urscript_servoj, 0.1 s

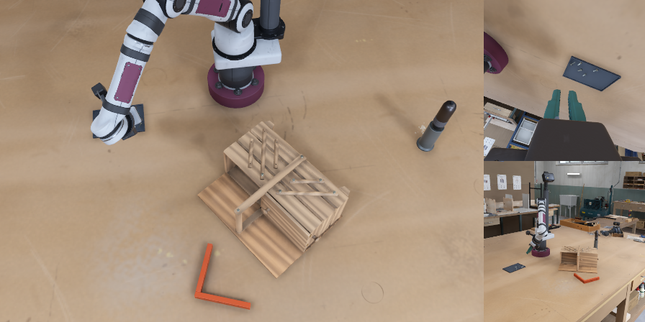R joints 41 41 92 -54 97 -77, 178 -287 144, -65 2 -76, 22 -95 -22, 12. Camera 879 -82 1090, -49 5 -87, 13 99 -1
servoj([0.7170, 0.7088, 1.6139, -0.9481, 1.6936, -1.3401])
rq_move(216)

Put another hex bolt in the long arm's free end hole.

servoj([0.7616, 0.8284, 1.5683, -1.0412, 1.7219, -1.2237])
